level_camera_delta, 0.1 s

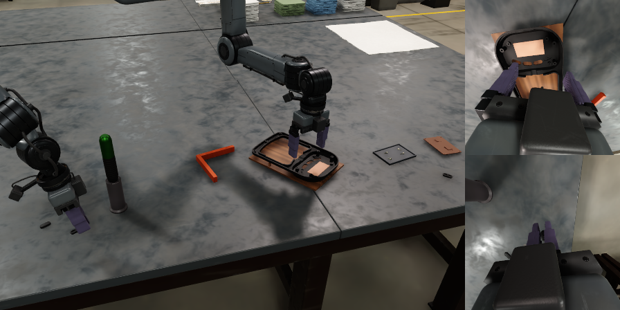R -347 677 711, 25 97 -3, 40 -13 -91, 12. L 222 666 1025, 0 100 1, -86 0 -52, 94. Base. Camera 758, 0 56 83, 100 0 0

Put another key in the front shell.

R513500507497482498497 L500500500 B500500500
